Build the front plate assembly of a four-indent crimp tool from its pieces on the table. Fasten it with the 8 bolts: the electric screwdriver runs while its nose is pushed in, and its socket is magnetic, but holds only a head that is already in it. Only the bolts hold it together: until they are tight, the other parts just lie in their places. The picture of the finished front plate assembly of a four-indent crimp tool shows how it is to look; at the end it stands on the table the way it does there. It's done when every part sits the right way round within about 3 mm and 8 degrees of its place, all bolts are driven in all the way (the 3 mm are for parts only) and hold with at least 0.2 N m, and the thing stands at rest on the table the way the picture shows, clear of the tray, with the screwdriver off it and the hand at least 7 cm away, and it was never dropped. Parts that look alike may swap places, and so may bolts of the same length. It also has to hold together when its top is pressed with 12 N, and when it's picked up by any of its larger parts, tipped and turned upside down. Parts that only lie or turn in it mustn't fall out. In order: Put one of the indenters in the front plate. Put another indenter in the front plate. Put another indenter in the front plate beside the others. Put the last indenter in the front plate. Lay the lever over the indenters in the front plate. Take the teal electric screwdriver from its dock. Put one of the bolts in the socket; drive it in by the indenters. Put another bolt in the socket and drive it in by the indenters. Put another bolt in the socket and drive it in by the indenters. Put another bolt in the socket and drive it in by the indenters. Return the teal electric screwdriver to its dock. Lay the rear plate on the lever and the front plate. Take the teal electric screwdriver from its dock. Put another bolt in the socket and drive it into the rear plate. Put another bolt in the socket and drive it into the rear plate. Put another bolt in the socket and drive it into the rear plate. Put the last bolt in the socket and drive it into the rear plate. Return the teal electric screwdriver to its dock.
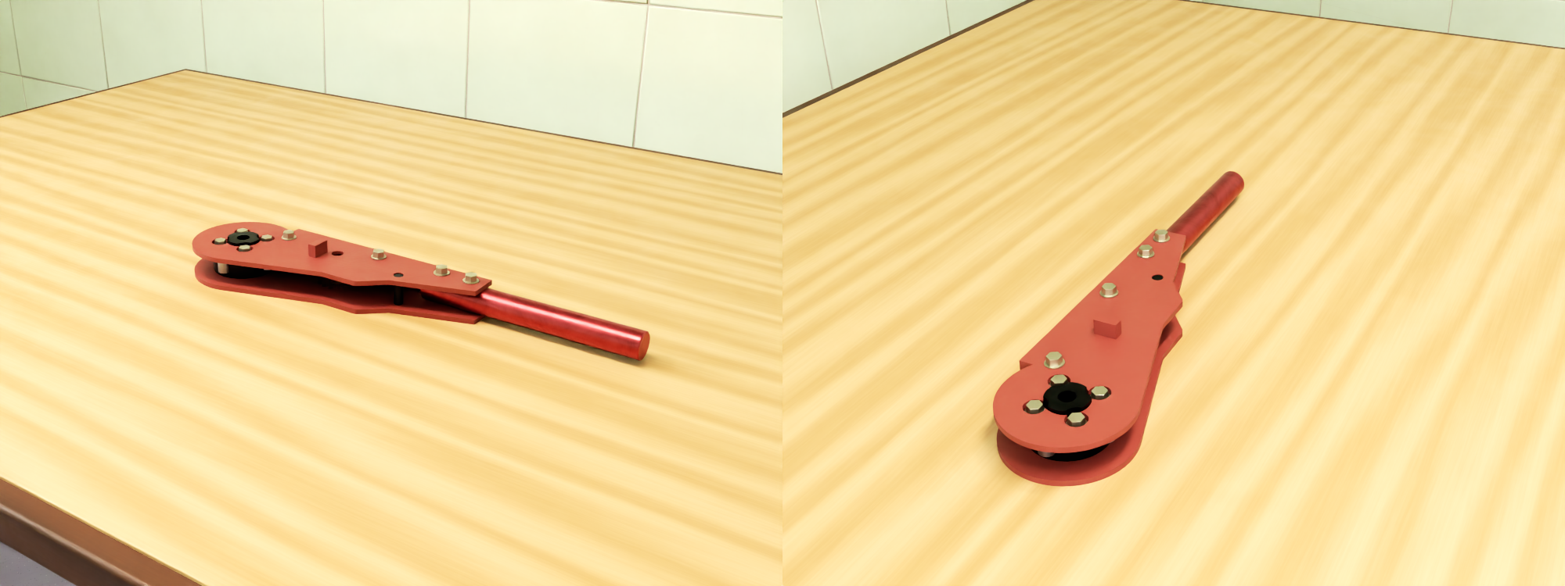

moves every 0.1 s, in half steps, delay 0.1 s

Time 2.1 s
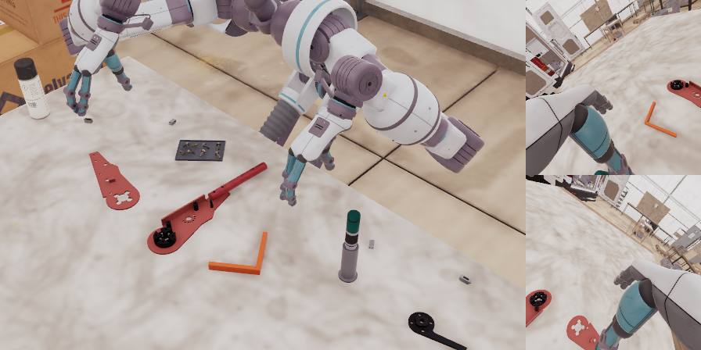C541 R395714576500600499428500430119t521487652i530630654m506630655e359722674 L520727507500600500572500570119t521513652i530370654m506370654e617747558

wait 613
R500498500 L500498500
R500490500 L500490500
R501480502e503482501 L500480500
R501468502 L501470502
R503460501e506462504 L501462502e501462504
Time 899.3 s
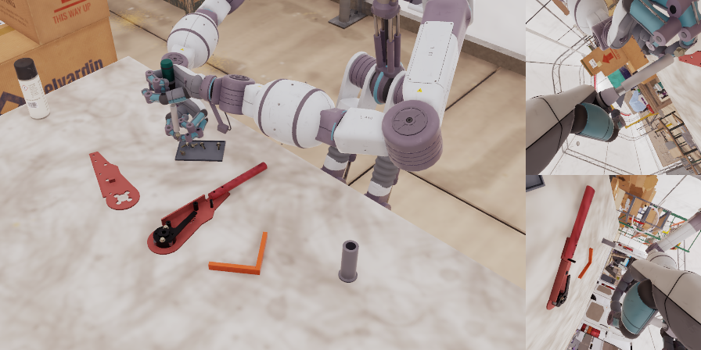C541 R436752579462520410592498461000t524550633i528568636m509555579e467724743 L419707572404498472527505404000t547423628i529448580m507450580e572692499

hold
Li501493494
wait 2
Lm501499499
Li502493494
hold
Lm500500499
hold
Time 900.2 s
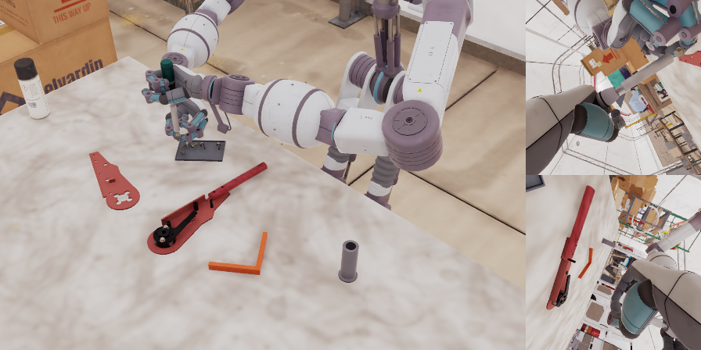C541 R436752579462520410592498461000t524550633i528568635m509555579e467724743 L419707572404498472527505404000t547423628i530448580m508450580e572692499

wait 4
Li500493494
hold
hold
hold
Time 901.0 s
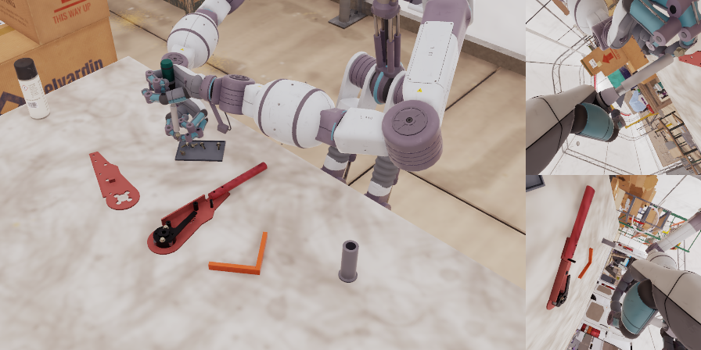C541 R436752579462520410592498461000t524550633i528568636m509555579e467724743 L419707572404498472527505404000t547423628i530448580m508450580e572692499

hold
Lm499499499
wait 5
Li502493494
Lm501500500
hold
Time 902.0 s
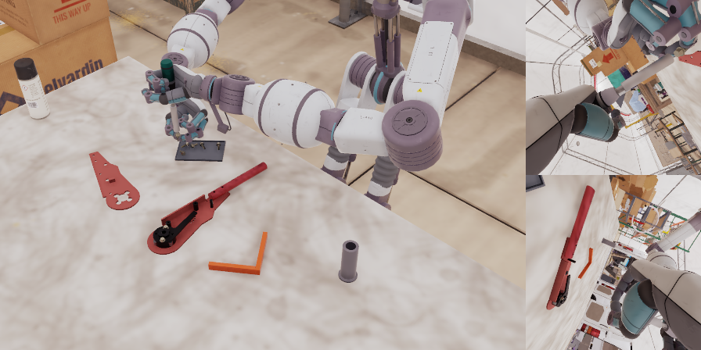C541 R436752579462520410592498461000t524550633i528568635m509555579e467724743 L419707572404498472527505404000t547423628i530448580m507450580e572692499

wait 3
Lm500500499
Ri504482487 Li500493494
Rt505517490
hold
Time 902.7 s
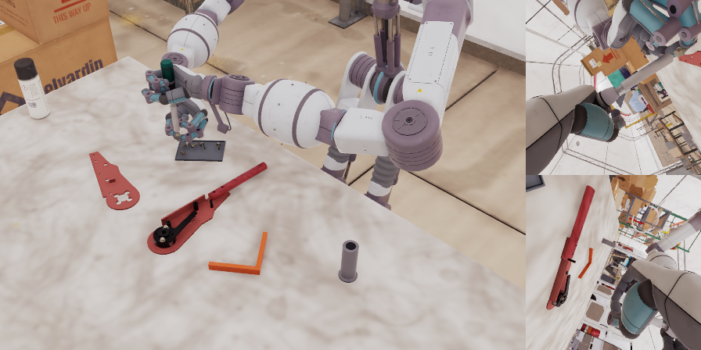C541 R436752579462520410592498461000t524550633i528568635m509555579e467724743 L419707572404498472527505404000t547423628i530448580m508450580e572692499

hold
hold
hold
Rt504517490
Lm499499499
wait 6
Lm501500499
Li502493494
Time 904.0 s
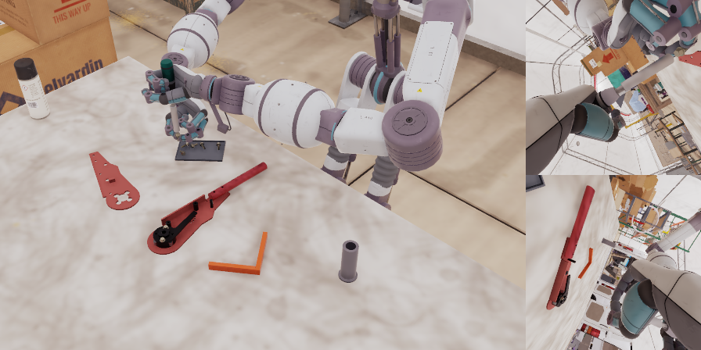C541 R436752579462520410592498461000t525550633i528567635m509555579e467724743 L419707572404498472527505404000t547423628i530448580m507450580e572692499

hold
hold
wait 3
Li500492494
hold
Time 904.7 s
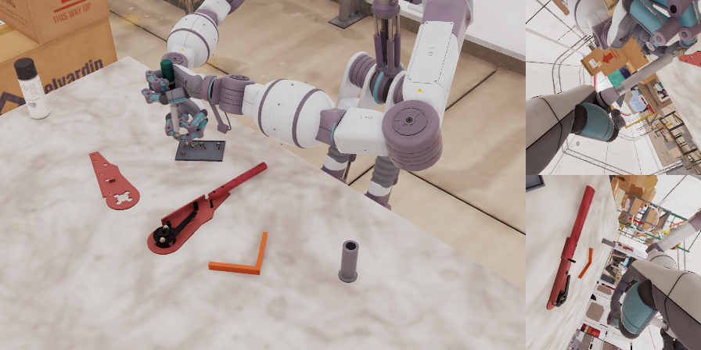C541 R436752579462520410592498461000t525550633i528567635m509555579e467724743 L419707572404498472527505404000t548423628i531448580m508450580e572692499

hold
hold
Lm499499499
hold
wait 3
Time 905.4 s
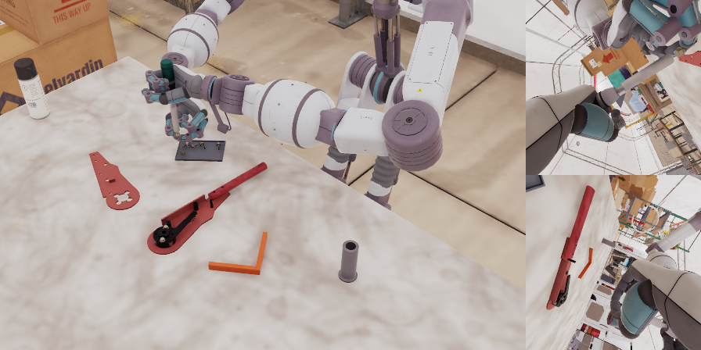C541 R436752579462520410592498461000t525550633i528567635m509555579e467724743 L419707572404498472527505404000t547423628i530448580m507450580e572692499

hold
hold
Lm501500499
Li502493494
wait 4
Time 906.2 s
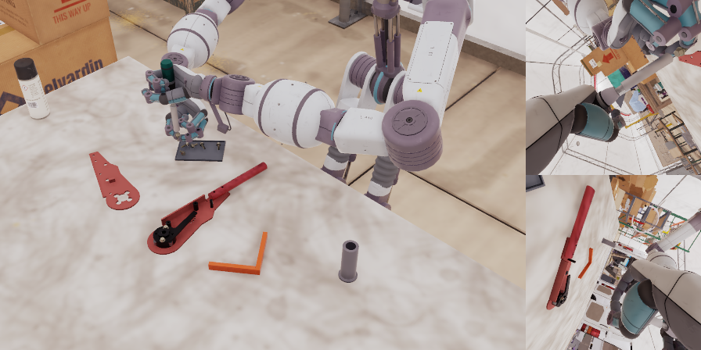C541 R436752579462520410592498461000t525550633i528567635m509555579e467724743 L419707572404498472527505404000t547423628i530448580m508450580e572692499

hold
hold
Li500493494
Lm499500500
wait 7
Lm501499499
hold
hold
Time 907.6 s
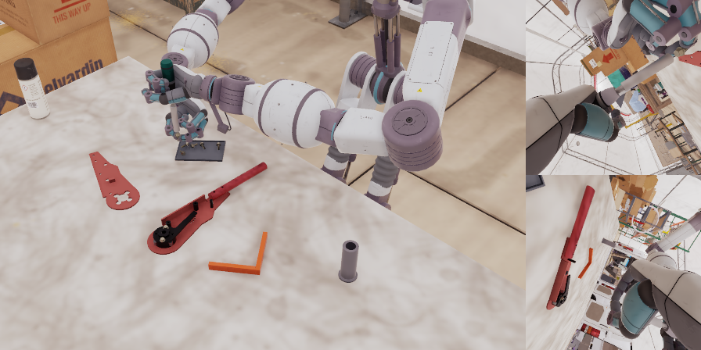C541 R436752579462520410592498461000t525550633i528567635m509555579e467724743 L419707572404498472527505404000t547423628i530448580m508450580e572692499

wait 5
Li502493494
hold
Lm499500499
hold
hold
Li500493494
hold
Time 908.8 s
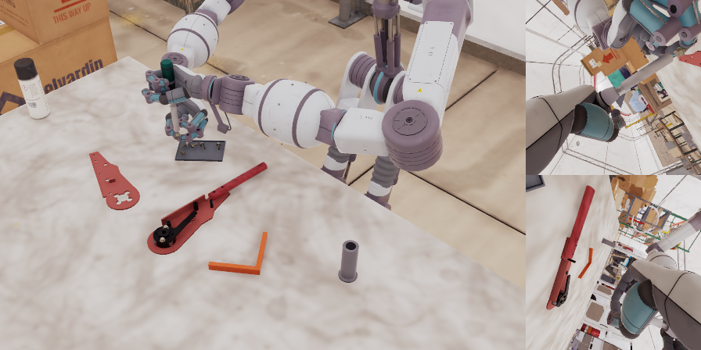C541 R436752579462520410592498461000t525550633i528567635m509555579e467724743 L419707572404498472527505404000t548423628i531448580m507450580e572692499

hold
hold
hold
Lm501500499
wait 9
Lm499499499
hold
hold
Li502493493
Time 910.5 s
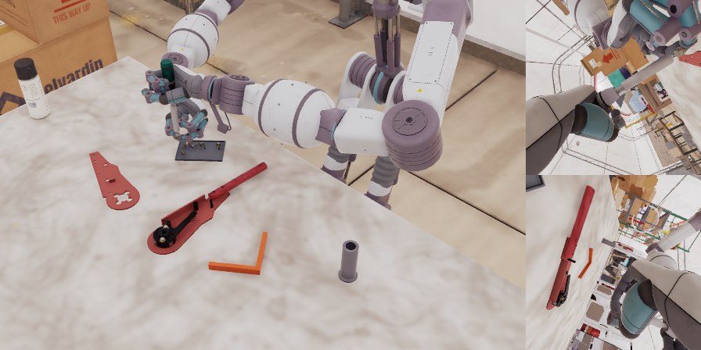C541 R436752579462520410592498461000t525550633i528567635m509555579e467724743 L419707572404498472527505404000t547423628i530448580m507450580e572692499

Lm500500499
hold
hold
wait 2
Li500493494m501500499
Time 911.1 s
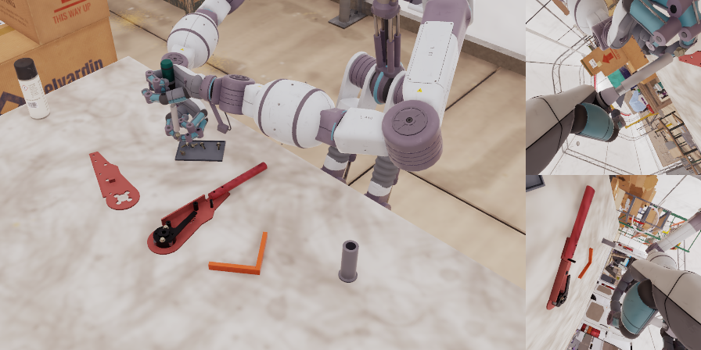C541 R436752579462520410592498461000t525550633i528567635m509555579e467724743 L419707572404498472527505404000t548423628i531448580m507450580e572692499

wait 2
Lm500499499
hold
L500500500
L502502499
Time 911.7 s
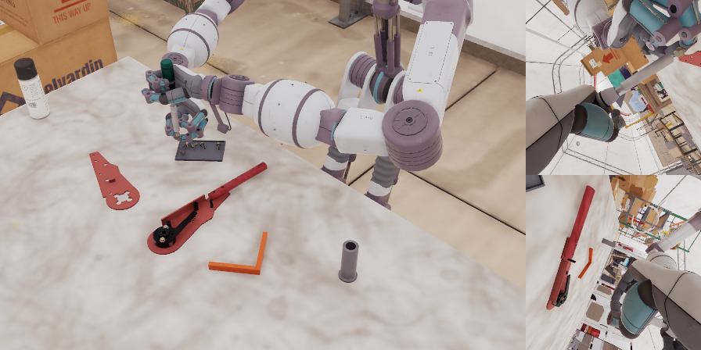C541 R436752579462520410592498461000t525550633i528567635m509555579e467724743 L419707572404498472528505404000t547423628i530448580m508450580e572692499

L501504497
L501504497
L502504499
L502506499
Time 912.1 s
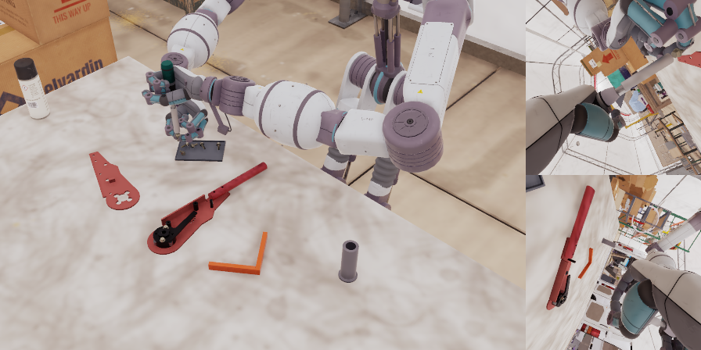C541 R436752579462520410592498461000t525550633i528567635m509555579e467724743 L419708572404498472527505404000t547423628i530448580m508450580e572694499

L500506500
L500504500
L501502502m499500500
L500504500
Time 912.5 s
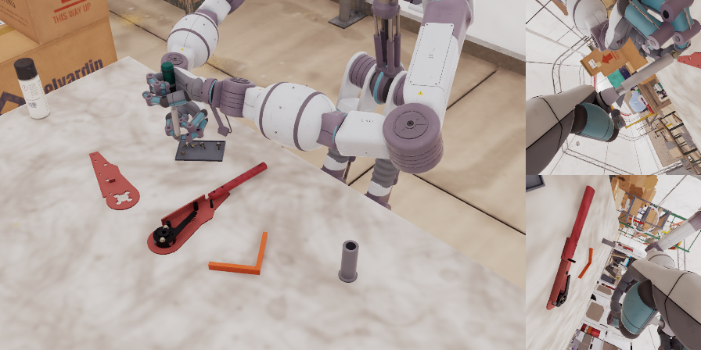C541 R436752579462520410592498461000t525550633i528567635m509555579e467724743 L419709572404498472527505404000t547423628i530448580m508450580e573695500

L500504500
L500504500
hold
L500502500
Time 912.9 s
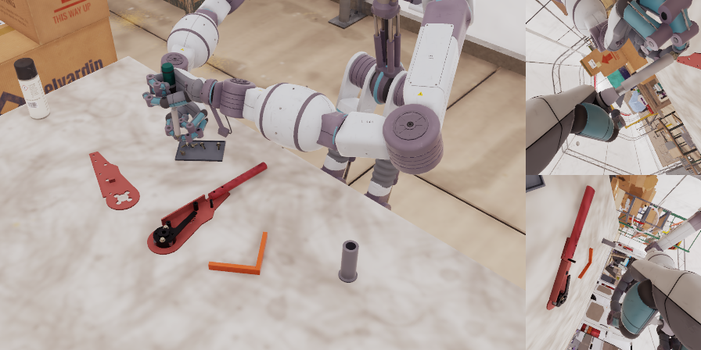C541 R436752579462521410592498461000t525550633i528567635m509555579e467724743 L419709572404498472527505404000t547423628i530448580m507450580e573695500

Lm501500499
hold
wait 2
Li502492494m500499499
hold
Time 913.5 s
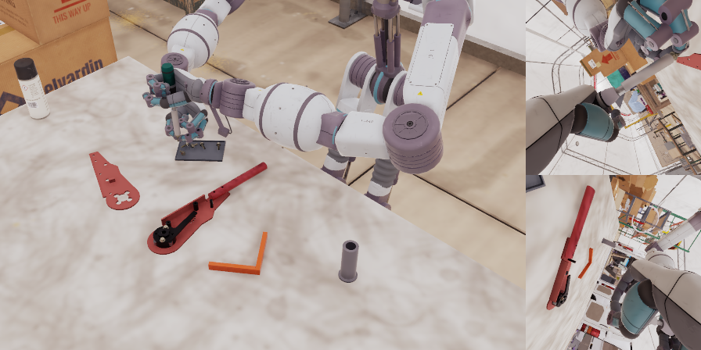C541 R436752579462520410592498461000t525550633i528567635m509555579e467724743 L419710572404499472527505404000t547423628i530448580m508450580e573695500

hold
hold
hold
Li501493494
hold
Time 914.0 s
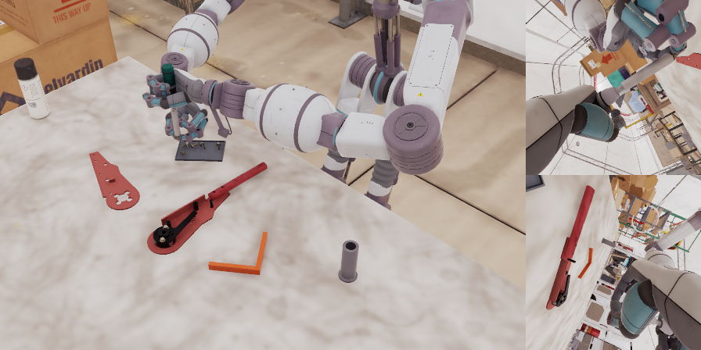C541 R436751579462520410592498461000t525550633i528567635m509555579e467724743 L419710572404498472527505404000t547423628i530448580m508450580e573696500

hold
Li500493494
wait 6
Lm499500499
hold
hold
hold
Li501493494
hold
Lm501500499
hold
hold
L500500500
L500502500
L500504500
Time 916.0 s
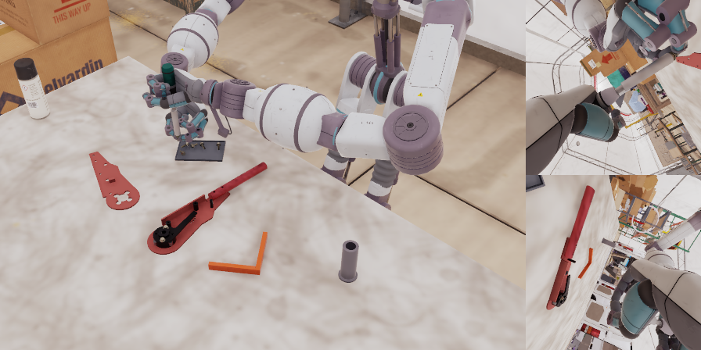C541 R436752579462521410592498461000t525550633i528567635m509555579e467724743 L419710572404498472527505404000t547423628i530448580m508450580e573696500

L502504499500500500500
hold
L500500500
L498500501
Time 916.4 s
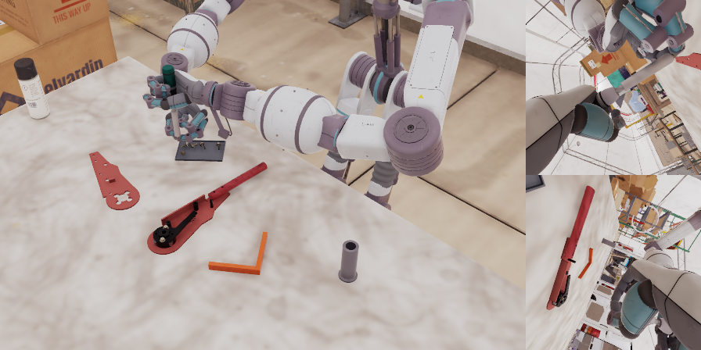C541 R436752579462521410592498461000t525550633i528567635m509555579e467724743 L419711572404498472527505404000t547423628i530448580m508450580e573697501

L498502501
L498504501
hold
hold
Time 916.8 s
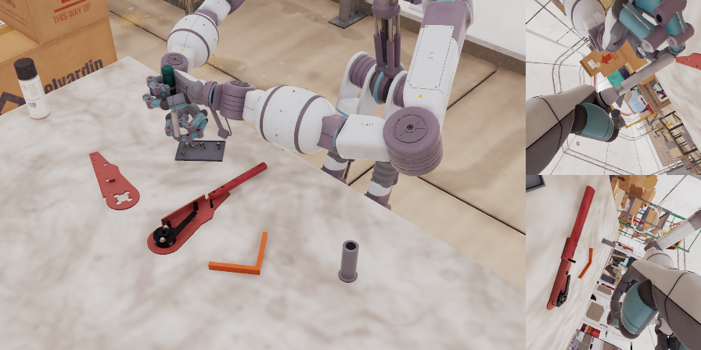C541 R436752579462521410592498461000t525550633i528567635m509555579e467724743 L418711572404498472527505404000t547423628i530448580m508450580e573697501

hold
L502502499m499500499
hold
hold
L500502500i502493494
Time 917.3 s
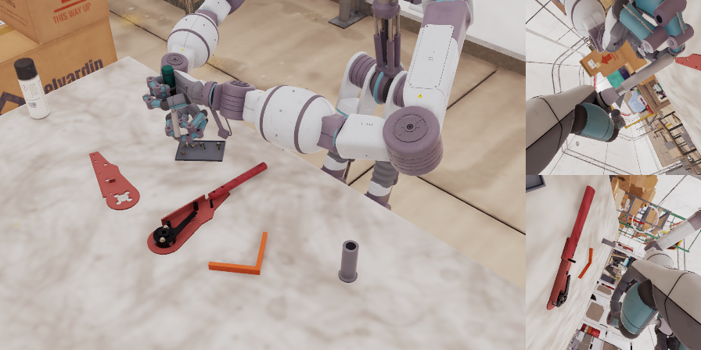C541 R436752579462520410592498461000t525550633i528567635m509555579e467724743 L419711572404499472528505404000t547423628i530448580m507450580e573697501

L500504500
hold
L503504501m501499500
hold
L503504501
L501504502i501493493
Lm500500499
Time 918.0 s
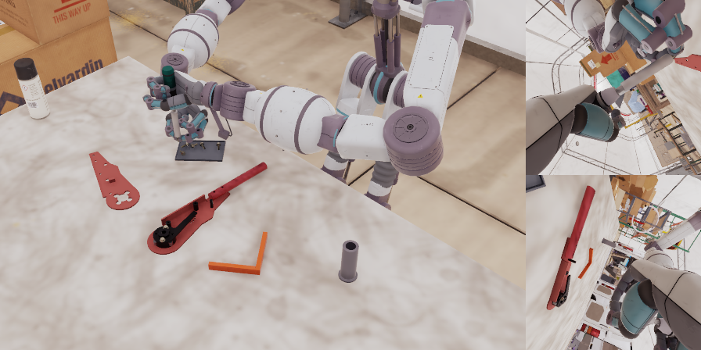C541 R436752579462520410592498461000t526549633i528567635m509555579e467724743 L419712572404499472528505404000t547423628i530448580m508450580e573697501

Li500493493
hold
hold
hold
Rt502517491
hold
Ri504482486
Li501493494
hold
hold
Lm499500499
hold
hold
hold
hold
Li502493494m501499499
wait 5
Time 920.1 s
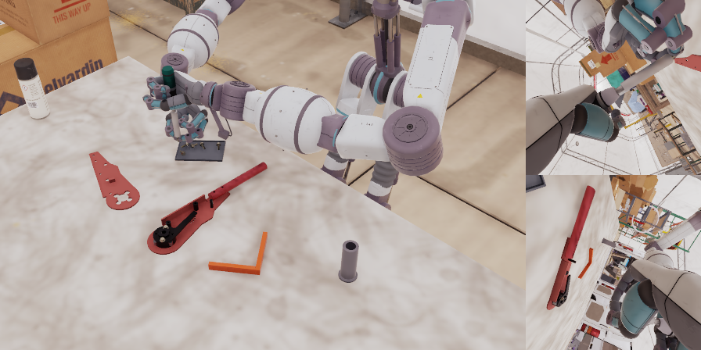C541 R436752579462520410592498461000t526550633i528568635m509555579e467724743 L419712572404499472528505404000t547423628i529448580m508450580e573697501

Li501493494
hold
hold
hold
hold
Li500493494
hold
Rt501516490
hold
Lm499500500
hold
hold
hold
Li502493493
Ri504481486 Lm501500499
hold
hold
hold
Li501493494
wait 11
Li500493494
hold
Rt500516491
hold
Rt500508496i502490494 L500502500
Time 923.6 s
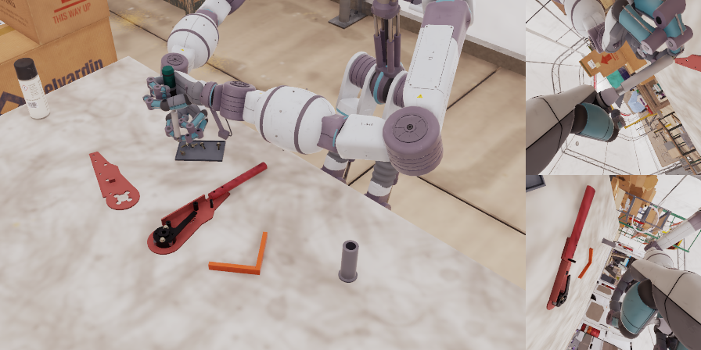C541 R436752579462520410592498461000t526550633i528567635m509555579e467725743 L419712572404499472528505404000t547423628i529448580m508450580e573697501

Rt501500500i500499500 L500500500i501493494
Rt500499500i500501500
L502498499
Rt499499500i499501500
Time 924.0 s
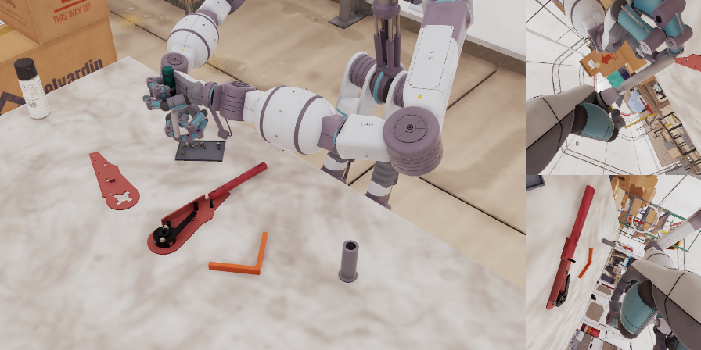C541 R436751579462520410592498461000t527549633i528568636m509555579e467724743 L419712572404498472528505404000t547423628i530448580m508450580e573698501

Rt499498500i499501500 Lm499500499
Rt499494500i499506500m500500501 L501500502i502493494
Rt499490500i499509499m500499506
Rt499493500i499510499m500500507
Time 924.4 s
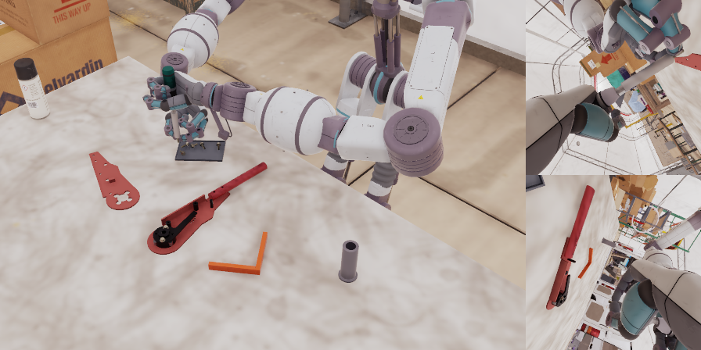C541 R436751579462520410592498461000t526545633i527572636m509555580e467724743 L419712572404498472527505404000t547423628i530448580m507450580e574699501

Ri499504500m500500507
Rt499500500i500500501m500500507
Ri500498500m500499506 Lm501499499
hold
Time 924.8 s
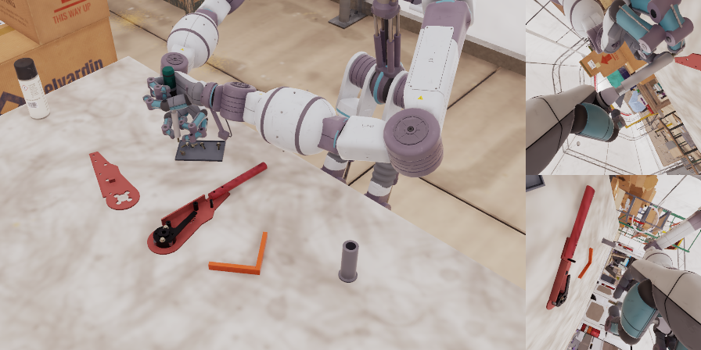C541 R436752579462520410592498461007t524540633i526578636m509555589e467724743 L419712572404498472527505404000t547423628i530448580m507450580e574699501

Rm500500502 Li500493494
hold
hold
hold
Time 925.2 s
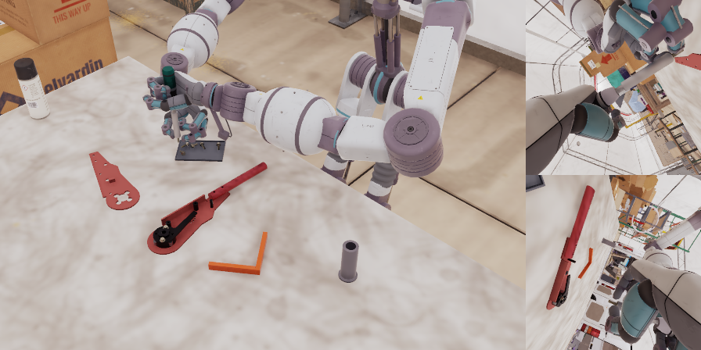C541 R436752579462520410592498461006t524540633i526577635m509554592e467724743 L419712572404497472527505404000t547423628i530448580m508450580e574699501

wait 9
Lm499500500
hold
hold
Li501493493
hold
Lm501500499
hold
hold
hold
hold
Li502493494
hold
hold
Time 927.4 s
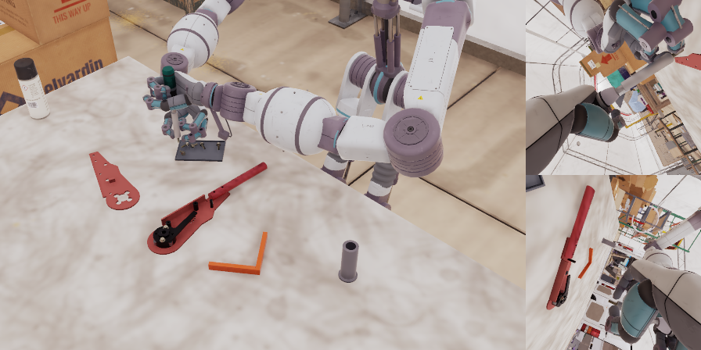C541 R436752579462520410592498461006t524540633i526577635m509554592e467724743 L419712572404497472527505404000t547423628i530448580m508450580e574699501

Li501493494
Lm500499499
hold
Li500493494
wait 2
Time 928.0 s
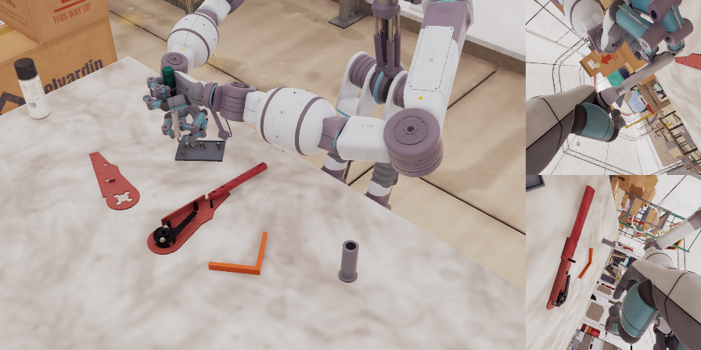C541 R436752579462520410592498461006t524540633i526577635m509554592e467724743 L419712572404497472527505404000t548423628i530448580m508450580e574699501

hold
hold
hold
hold
Lm499500499
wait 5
Lm501500499
hold
hold
hold
R503500501 L500496500
R506498511 L500488500
R511496524502500499500 L499478498
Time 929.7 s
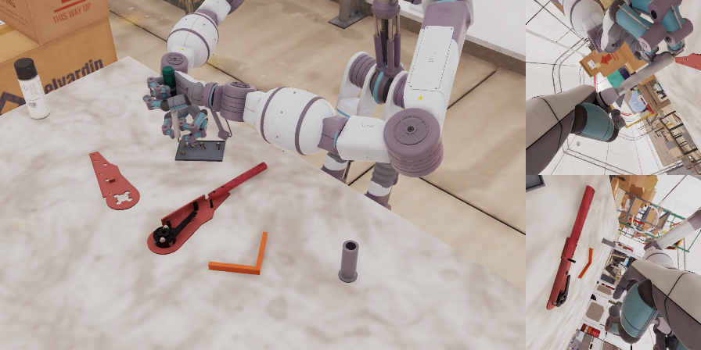C541 R436752579462520410592498461006t524540633i526577635m509554592e467724744 L419711572404497472527505404000t547423628i530448580m508450580e573698501

R513500540510496498500 L494480483502502499500
R511506547518492497500 L489488466502506499500e515514501
R504512539523490498500 L484510453499508498500e525550514
R498514522525490499500 L480526448499508498500m500499499
